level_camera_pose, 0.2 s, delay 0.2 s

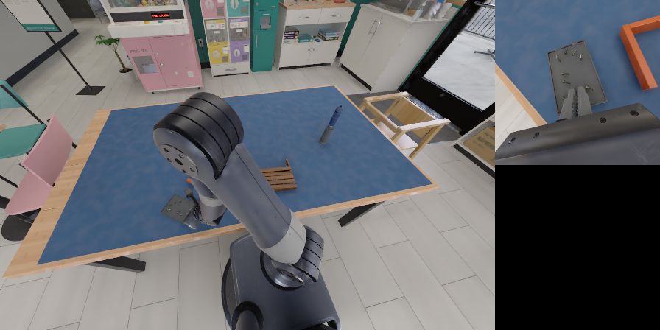R -236 668 254, -58 77 27, 42 0 91, 6. Base. Camera 687, 0 80 60, 100 0 0
R441667313442577527542500591006 B500500500

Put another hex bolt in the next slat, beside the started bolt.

R441666314442577527542500591005
